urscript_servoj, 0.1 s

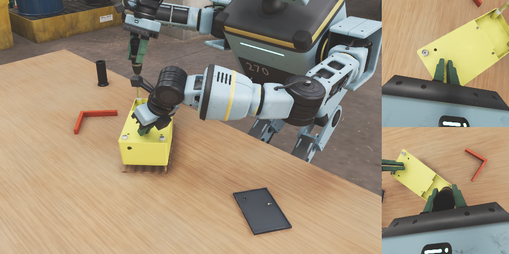R joints 132 51 -69 115 -92 103 -119, 507 -236 258, 36 1 -93, 3 -100 0, 32. L joints 118 10 -77 62 -78 71 -42, 629 -52 127, 0 -57 -82, -100 0 0, 8. Torso joints 308. Base. Camera 1160 668 656, -61 -61 -51, -71 70 0
servoj([2.3007, 0.8849, -1.1981, 2.0122, -1.6029, 1.8004, -2.0739]) # right
rq_move(180) # right
servoj([2.0647, 0.1810, -1.3434, 1.0841, -1.3556, 1.2424, -0.7335]) # left
rq_move(237) # left
set_torso([0.308])
set_base([0.000, 0.000, 0.0000])

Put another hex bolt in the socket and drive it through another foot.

servoj([2.2924, 0.8855, -1.2020, 2.0065, -1.6035, 1.7940, -2.0794]) # right
rq_move(255) # right
servoj([2.0585, 0.1740, -1.3504, 1.0702, -1.3590, 1.2451, -0.7393]) # left
rq_move(234) # left
